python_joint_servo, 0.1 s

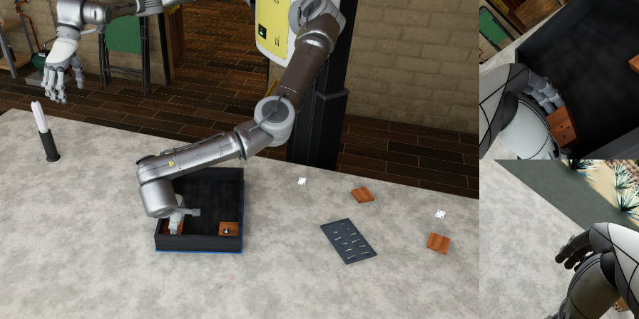R joints 82 26 -59 67 73 -63 11, 809 27 321, 0 0 -100, 71 71 0, 79, tips 11 4 134, 25 98 136, 6 99 136, -11 99 131. L joints 49 44 -42 49 100 -93 -112, 643 400 27, 3 -2 -100, 45 90 0, 57, tips 13 -14 134, 25 -87 136, 7 -88 135, -11 -88 131. Torso joints 753. Base. Camera 845 1207 863, -36 -72 -59, -90 44 0
right.servo_j([1.424, 0.450, -1.022, 1.177, 1.271, -1.104, 0.194])
right.gripper.move(0.079)
right.move_thumb(0.011, 0.004, 0.134)
right.move_index(0.025, 0.098, 0.136)
right.move_middle(0.006, 0.099, 0.136)
right.move_ring(-0.011, 0.099, 0.131)
left.servo_j([0.862, 0.774, -0.734, 0.856, 1.739, -1.629, -1.958])
left.gripper.move(0.057)
left.move_thumb(0.013, -0.014, 0.134)
left.move_index(0.025, -0.087, 0.136)
left.move_middle(0.007, -0.088, 0.135)
left.move_ring(-0.011, -0.088, 0.131)
torso.move(0.753)
base.move(0.000, 0.000, 0.000)

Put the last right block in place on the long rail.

right.servo_j([1.423, 0.451, -1.022, 1.179, 1.270, -1.103, 0.194])
right.move_thumb(0.010, 0.003, 0.134)
left.servo_j([0.861, 0.781, -0.731, 0.872, 1.742, -1.632, -1.946])
left.move_thumb(0.012, -0.014, 0.134)
left.move_index(0.025, -0.088, 0.136)
left.move_ring(-0.011, -0.089, 0.131)
